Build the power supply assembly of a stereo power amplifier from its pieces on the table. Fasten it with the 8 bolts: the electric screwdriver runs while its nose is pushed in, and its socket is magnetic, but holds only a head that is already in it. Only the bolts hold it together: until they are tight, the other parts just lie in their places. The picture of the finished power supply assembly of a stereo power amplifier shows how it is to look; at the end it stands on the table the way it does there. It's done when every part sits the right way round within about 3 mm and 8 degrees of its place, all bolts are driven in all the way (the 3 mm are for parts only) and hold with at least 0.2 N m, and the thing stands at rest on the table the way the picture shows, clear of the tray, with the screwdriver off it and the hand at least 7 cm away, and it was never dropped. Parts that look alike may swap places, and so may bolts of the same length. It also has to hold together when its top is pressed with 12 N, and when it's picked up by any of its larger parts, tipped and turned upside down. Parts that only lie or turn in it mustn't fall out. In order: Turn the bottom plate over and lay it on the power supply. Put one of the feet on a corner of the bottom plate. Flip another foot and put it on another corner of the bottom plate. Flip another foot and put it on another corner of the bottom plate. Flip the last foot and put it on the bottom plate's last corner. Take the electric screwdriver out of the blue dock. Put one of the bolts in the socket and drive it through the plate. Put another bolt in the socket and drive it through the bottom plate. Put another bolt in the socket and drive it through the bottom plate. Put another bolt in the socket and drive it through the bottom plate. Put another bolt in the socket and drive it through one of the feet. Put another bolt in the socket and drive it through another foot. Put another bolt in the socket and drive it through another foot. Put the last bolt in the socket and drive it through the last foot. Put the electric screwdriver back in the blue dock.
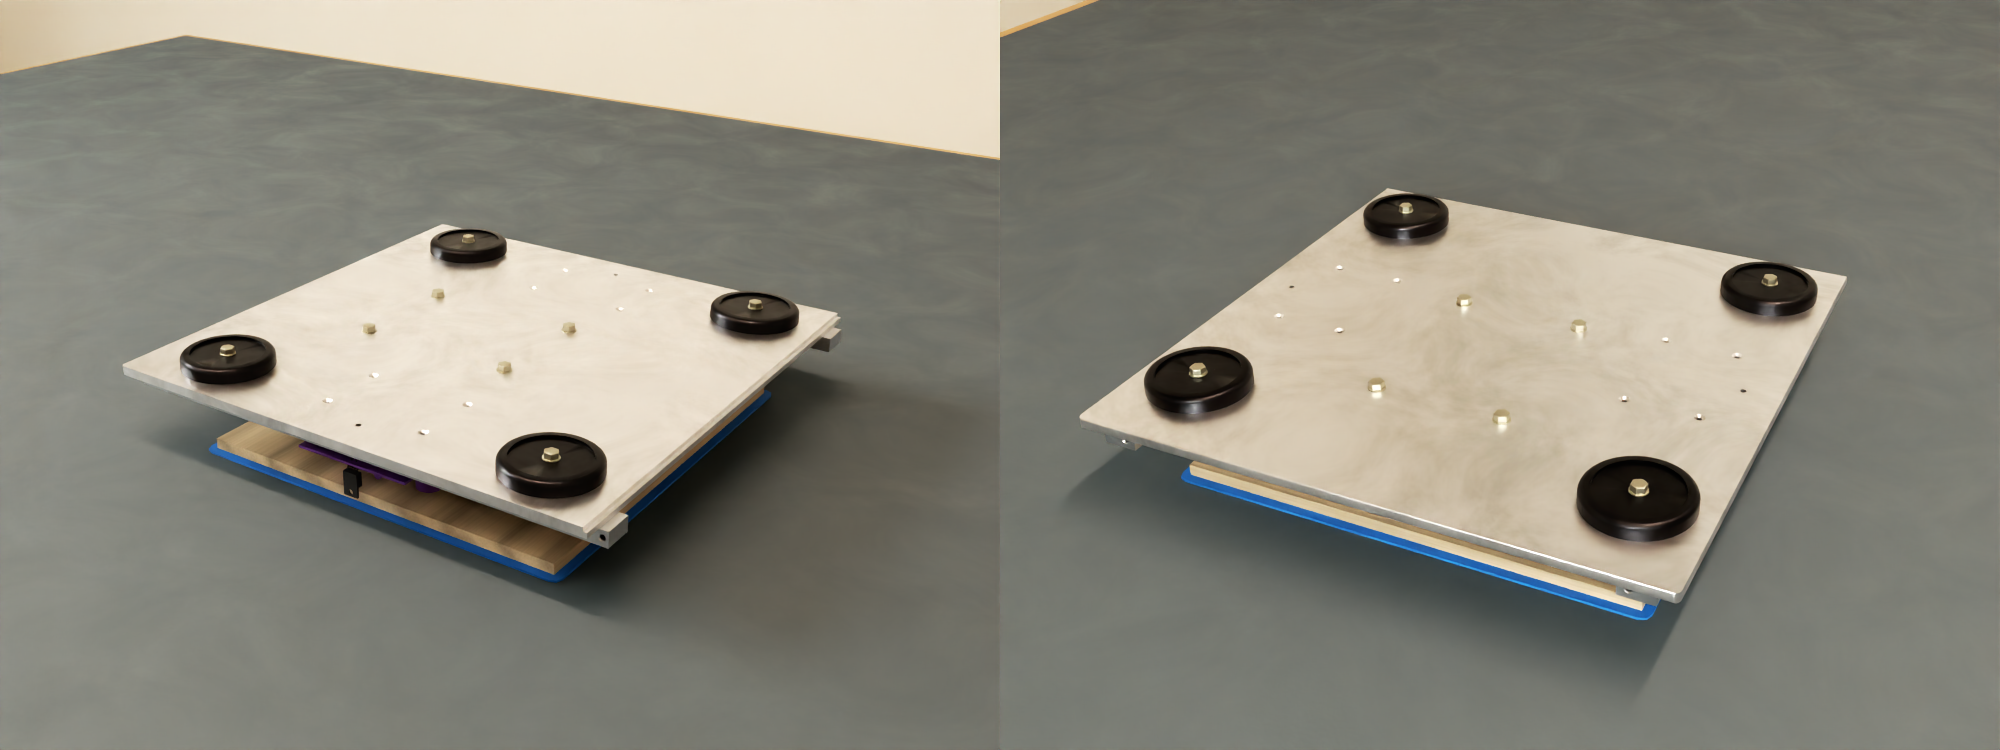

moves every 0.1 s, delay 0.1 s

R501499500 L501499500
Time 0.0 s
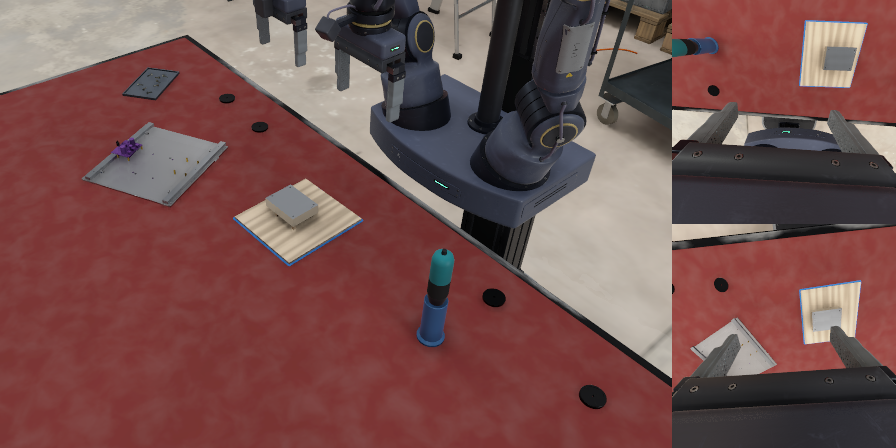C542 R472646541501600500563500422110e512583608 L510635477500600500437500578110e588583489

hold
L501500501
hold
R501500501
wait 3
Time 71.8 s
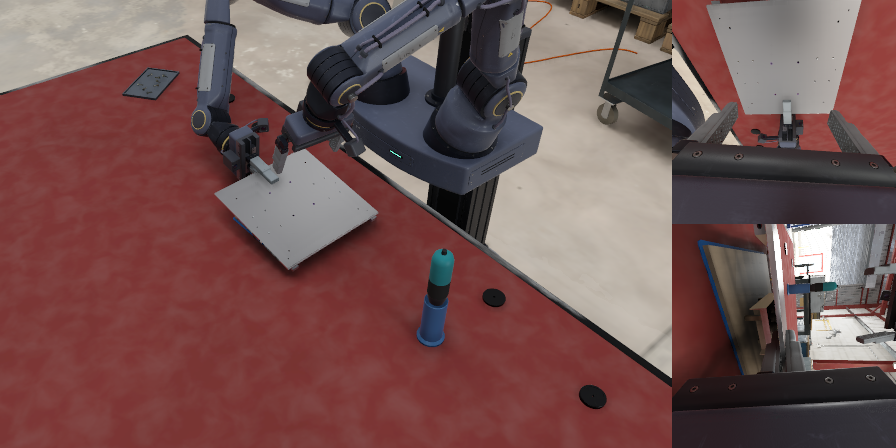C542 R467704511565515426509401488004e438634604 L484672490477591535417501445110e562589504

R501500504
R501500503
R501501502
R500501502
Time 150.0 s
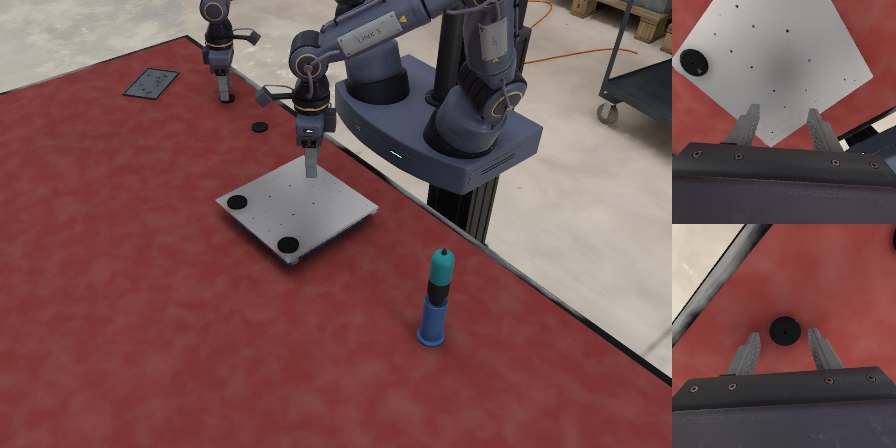C542 R427714618500600499502499400058e472590620 L487687505501600500507500600058e556591504

R501510499
hold
R501501500
R501499500500501500460
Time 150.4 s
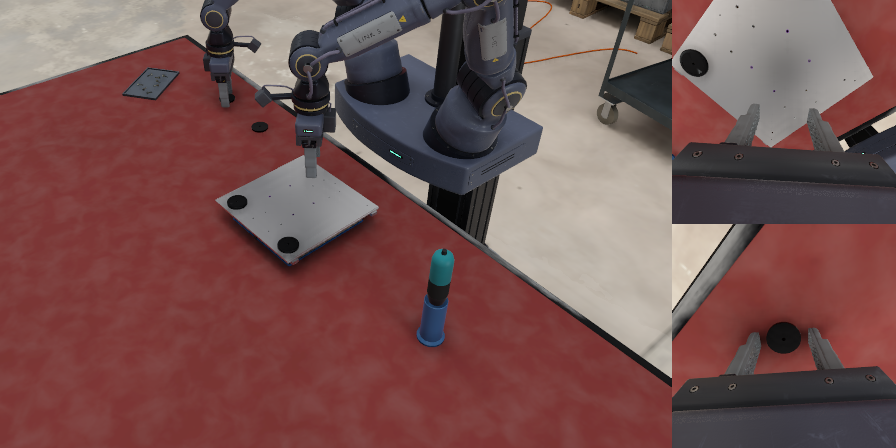C542 R427717617500600499502499400058e469592619 L487687505501600500507500600058e556591504

R501499500500501500460
R501499500500500500460
hold
hold
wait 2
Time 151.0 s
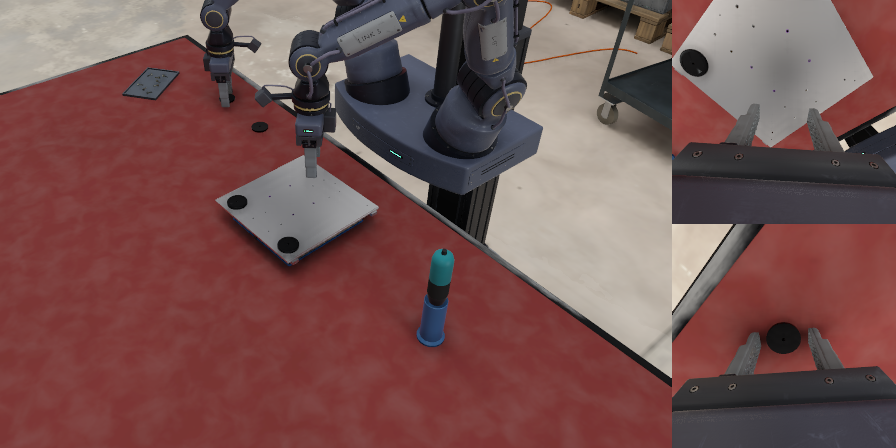C542 R427717617500600499501499400058e469592619 L487687505501600500507500600058e556591504

R500499500500500500460
R500499500500500500490
R501499500500500500490
R502499500500500500490
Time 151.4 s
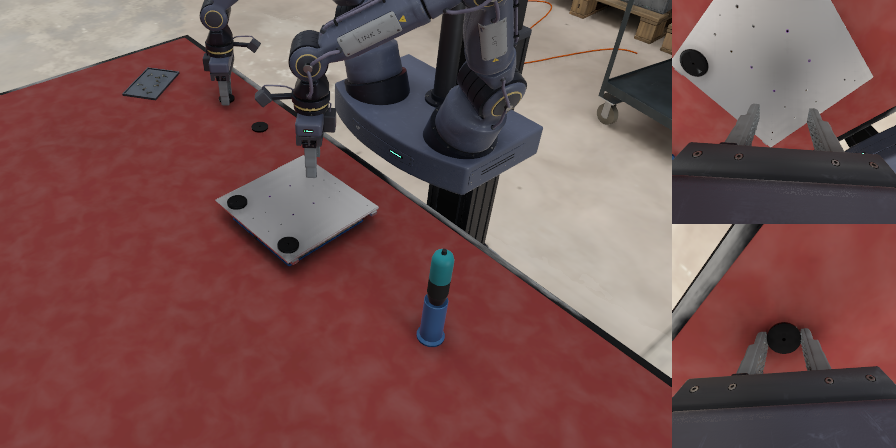C542 R427717617500600499501499400040e469592619 L487687505501600500507500600058e556591504

R501495500499500500500 L501499501502501501500
R500488499498500500500 L500499502505501503500
R502482496494500497500 L499498503509501505500
R504480492489500494500 L497497505512502506500
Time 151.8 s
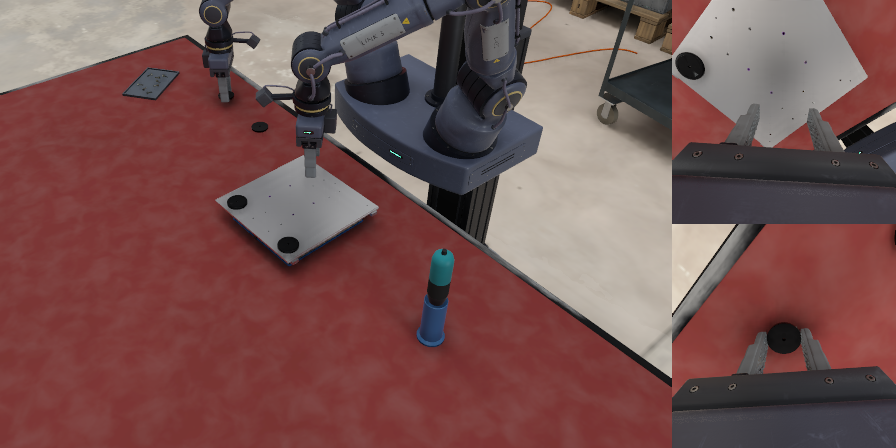C542 R427714617501600497501497400040e471591620 L487687505498600505509496600058e557591503

R506476486485501493500 L493494507515503508500
R507473479483501492500 L490492508516503509500
R509472472483500492500 L489490509516503509500
R510472467483500492500 L487488510516503509500e505511482
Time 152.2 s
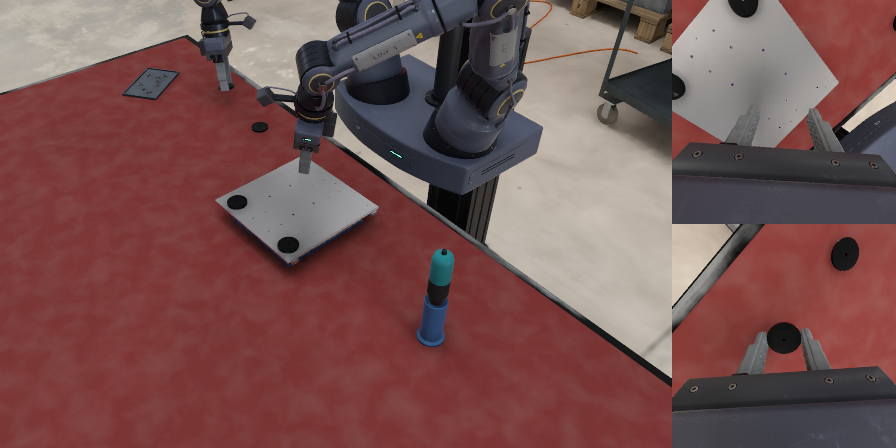C542 R430703609512596475499475403040e475589629 L483684508487595527514475596058e561593498

R512471463483501491500 L486486510516502509500
R513470460483501491500 L485484511516502509500
R512469456483500492500 L484483512516502510500
R511468453483500492500 L483482513516502510500
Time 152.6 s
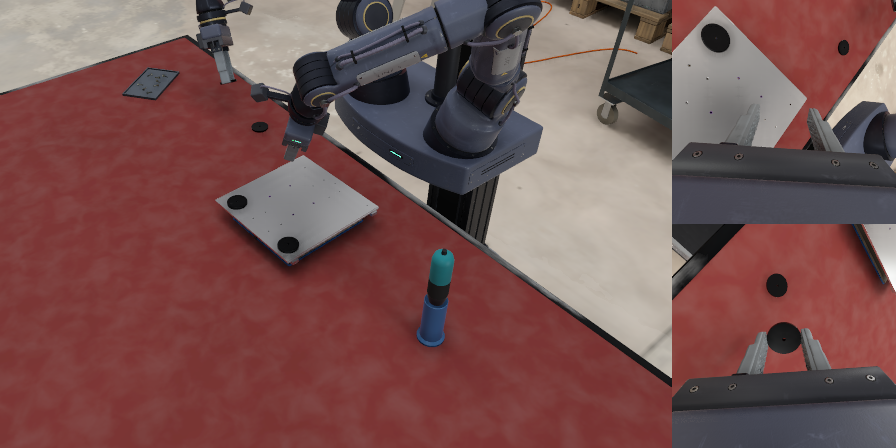C542 R434691592523584452493452413040e477588632 L476678513476584549523455587058e563598491

R511468453483500491500 L482480513516502510500
R513468454483500491500 L480479513516502510500
R512469454483501491500 L480479513516502510500
R511470454483501491500 L480479513516502510500
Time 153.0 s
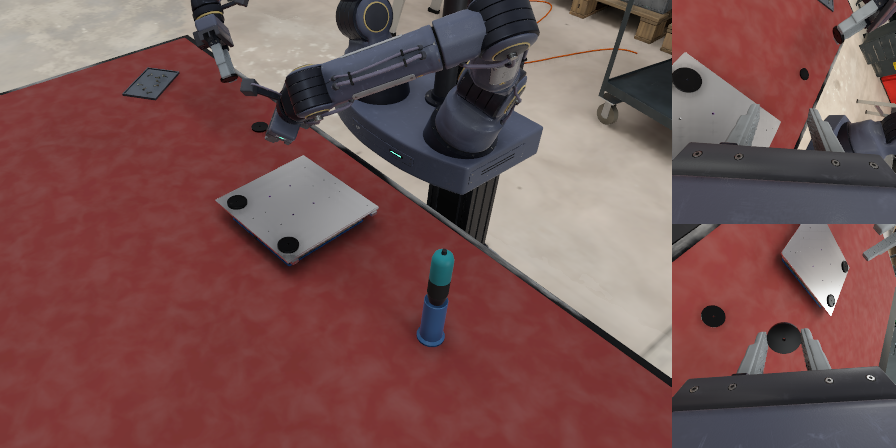C542 R439677572533566433486433427040e477588632 L468670518467565568533440573058e561604484

R510471456483500491500 L481480513516502510500
R509472458483500492500 L483480512516501511500
R509474461483501492500e490504488 L484481512516501511500
R511476464483501491500 L484483512515501511500
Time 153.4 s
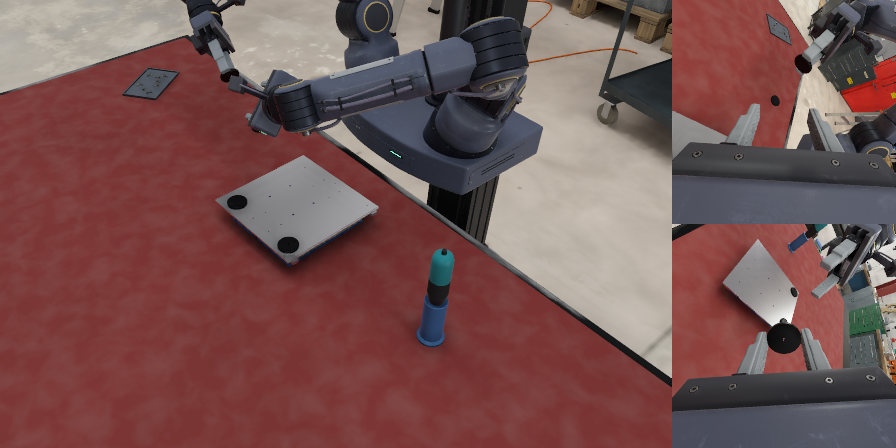C542 R443665553540543419476420446040e474589629 L459661524460542582544431557058e558613477

R511479469483500491500 L485486513515501511500
R507482476484500491500 L487488513515500510500
R505485482485500492500 L490490512514500509500
R505488488486500493500 L493492510513500509500
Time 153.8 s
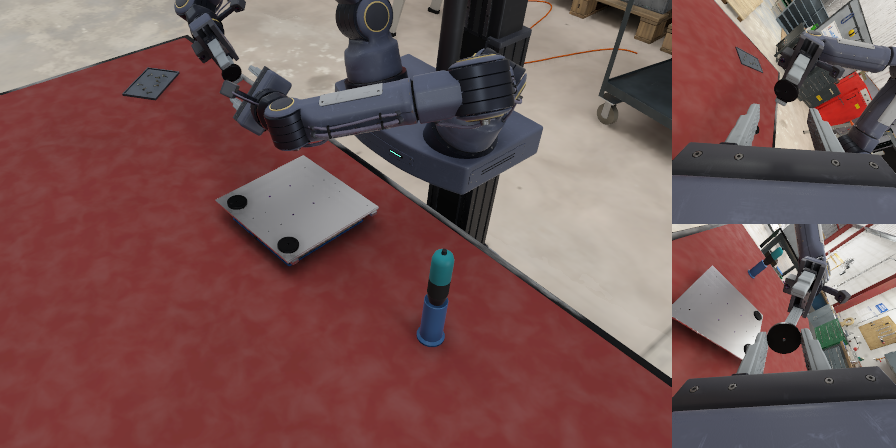C542 R446656540544516412464413466040e469592624 L453655529457516589556427540058e554624471

R504493494489501495500 L496495507510500507500
R502496498493501496500 L498498505506500504500
R501498500496500498500 L499499503503500502500
R501499501 L500500501501500501500
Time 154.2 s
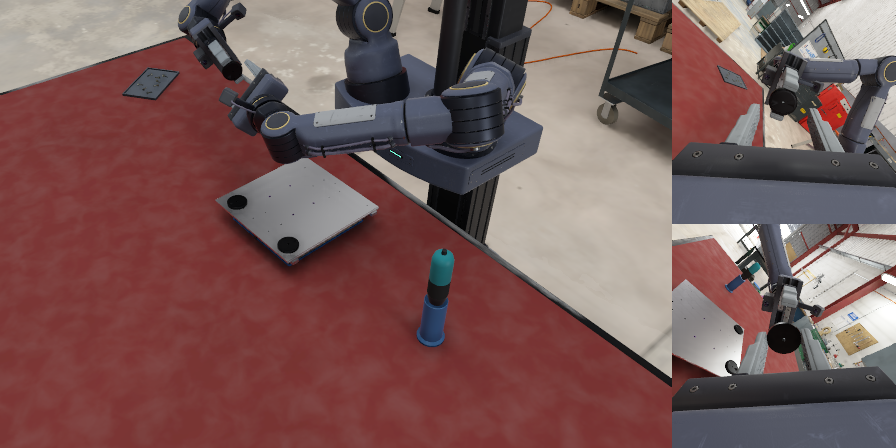C542 R447653537543500410457412479040e464595623 L451654532456501590562428531058e552634468

hold
hold
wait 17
L501499501
L499499505
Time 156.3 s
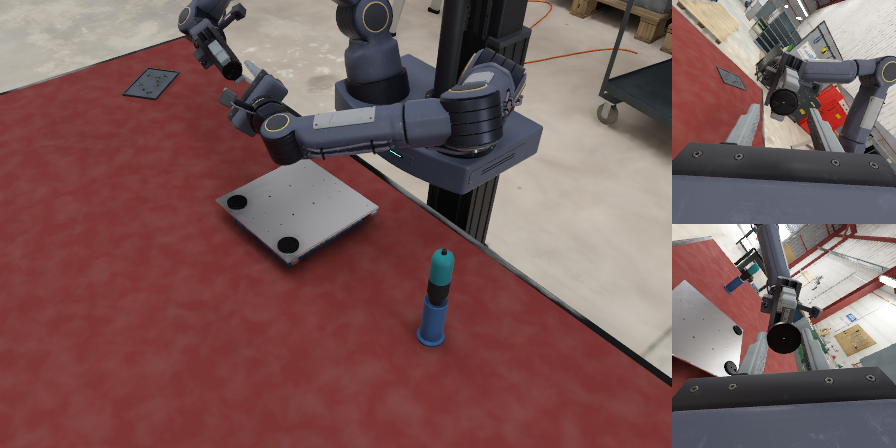C542 R447653537544500410458412480040e464596623 L450654532456500590563428530058e552635468

L496499509501499500500
L494499513
L494499514
L496499512
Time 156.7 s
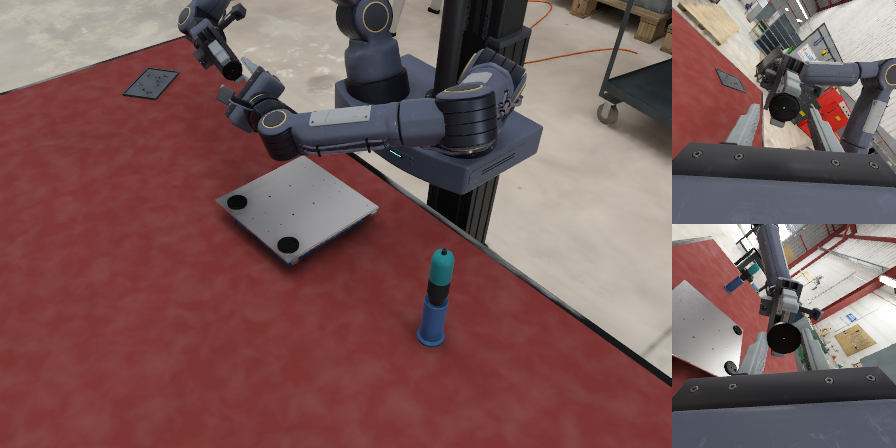C542 R447653537544500410458412480040e464596623 L448654536456499590562428530058e550635468

L498499508
L499499504
hold
hold
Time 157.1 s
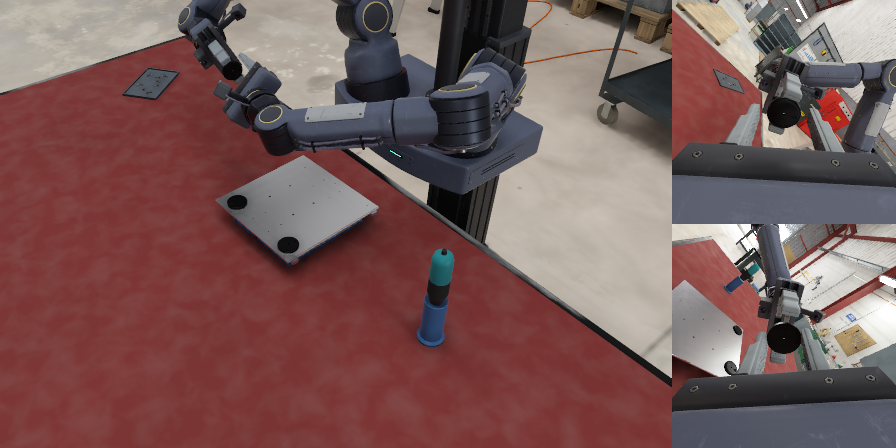C542 R447653537544500410458412480040e464595623 L447653538456499590562428530058e547636469

L501499500500500501460
L501499500500500501460
L501499500500500500460
hold
L502499501500500500460
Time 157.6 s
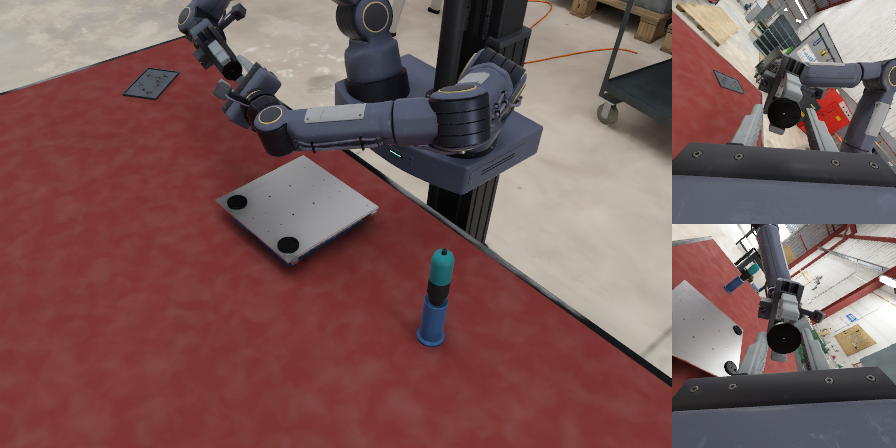C542 R447653537544500410458412480040e464596623 L447653538456499590563428530042e547636469

L501499501500500500490
L501499501500500500490
L501499501500500500490
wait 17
R501499500500500500518
hold
hold
hold
hold
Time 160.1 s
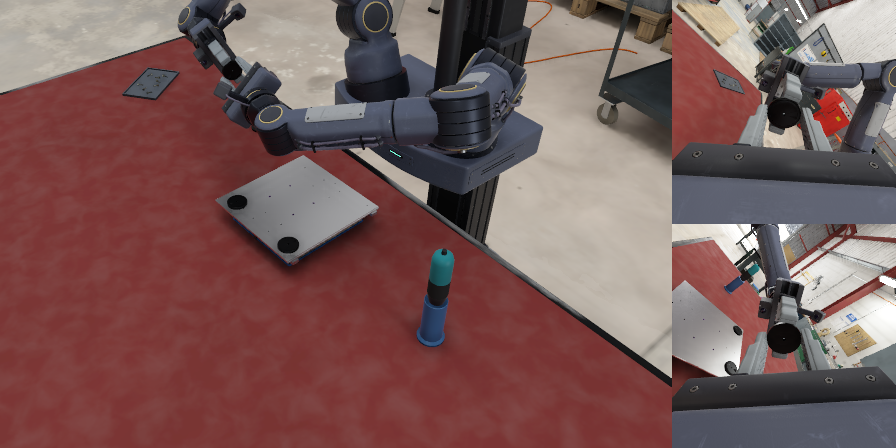C542 R447653538544500410457412479040e464596623 L447653538455499589562428530040e548636469

L501500500
R500500502 L502500499
R497500509 L505501495498500500500
R494500517 L508502492496500499500
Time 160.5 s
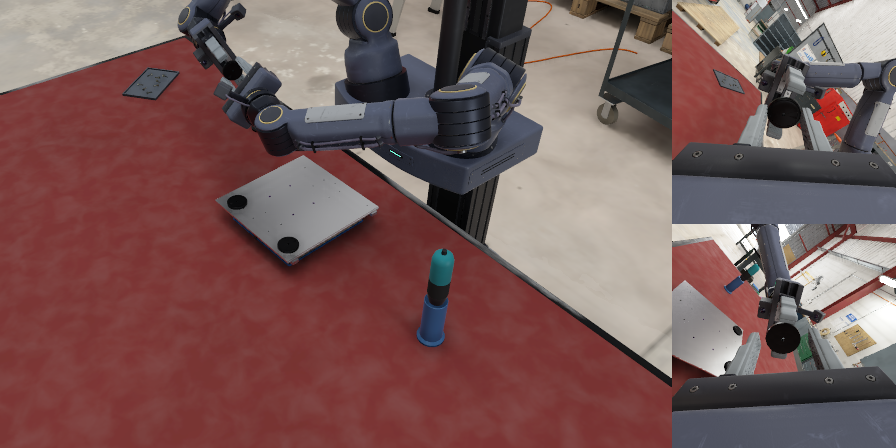C542 R447653538544500410457412480058e464596623 L447654538456499590562428530040e548636469

R489500527502500501500 L510504491491500498500
R485502534504500503500 L513508490486500497500
R485504535508499508500 L517511489483501497500
R487505531512499511500 L520514488482501496500
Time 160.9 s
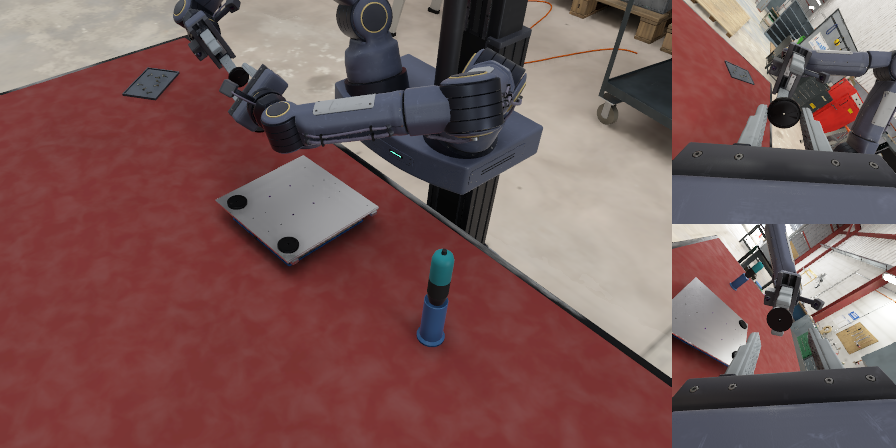C542 R442654548543503410459412477058e465595627 L451656534456512589561431539040e552629470

R487506530515499512500 L523516486482501496500
R487506533515499512500 L525518486483502496500
R486505537515499512500 L526518484482502496500
R486505538514498511500 L527517484482502495500
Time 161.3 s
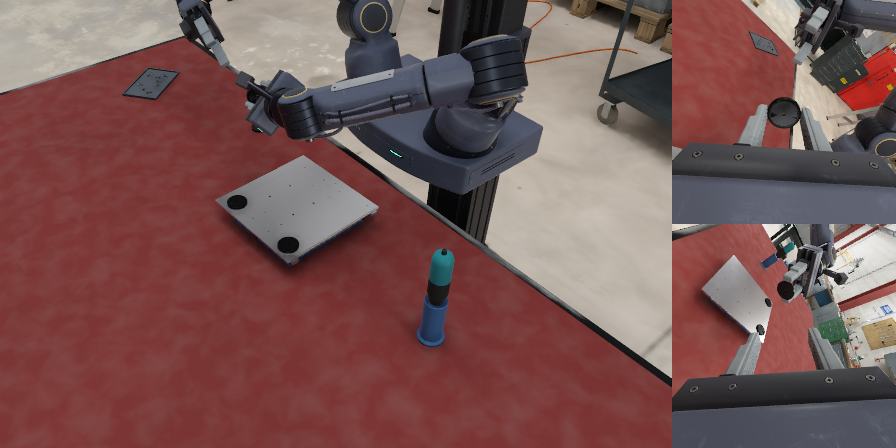C542 R436657563542529414475413458058e471591631 L460663528459537583558440556040e559617474

R484507538514498511500 L529518484483503495500
R482508539515498512500 L531520483482503495500
R483506537515497512500 L531520482482503495500
R483505537515497511500 L532519482483503495500
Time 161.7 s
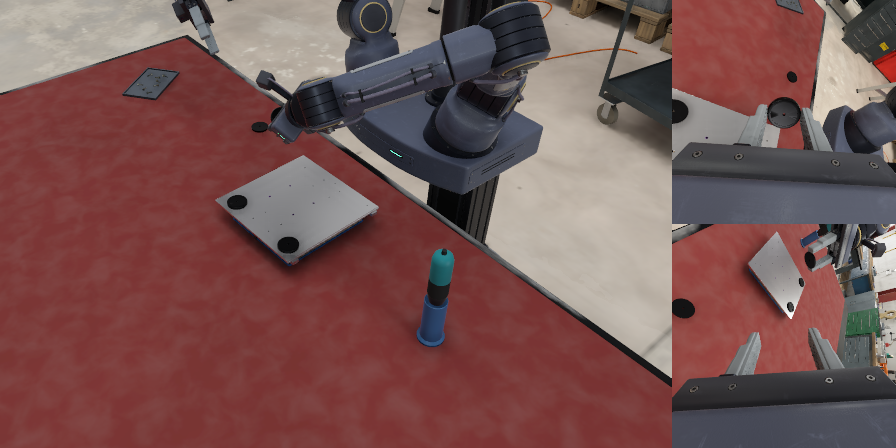C542 R429660579537554424491421440058e474589634 L473671521465561571556453568040e566607480

R484505536515497511500 L531519483483503495500
R484505536516497511500 L530521483483504495500
R485504535516497511500 L529521484483504494500
R485503534516496511500 L529521483483504494500
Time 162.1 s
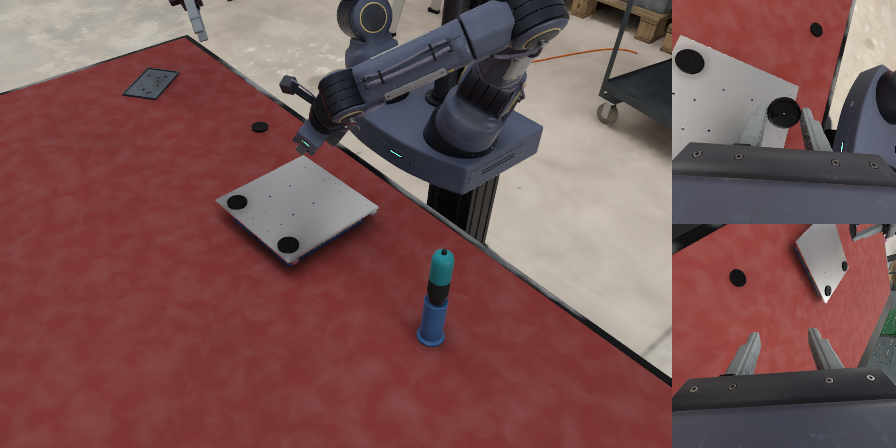C542 R421662595529575440506436423058e476589635 L486680513473579555557467576040e572600487

R487501533515496510500 L527520483483504494500
R489500531515496510500 L524520484483504494500
R489501528516496510500 L523519486483504494500
R490502526516496509500 L523519487483504493500
